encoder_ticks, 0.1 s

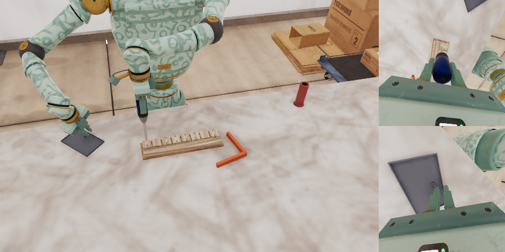R joints 31 62 -41 97 117 -107 10, 367 -354 799, -26 27 -93, -68 63 38, 10. L joints 93 -14 -83 57 120 -114 19, 486 -130 986, -1 -2 -100, -100 -1 1, 37. Torso joints 317. Base. Camera 1365 -165 1711, -71 16 -69, 22 98 0
2405,2750,1582,3157,3375,835,2166,10,3110,1886,1103,2695,3414,751,2259,37,317,0,0,2048

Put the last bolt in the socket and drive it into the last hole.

2369,2772,1591,3261,3218,898,2198,20,3111,1886,1103,2696,3415,750,2260,27,317,0,0,2048
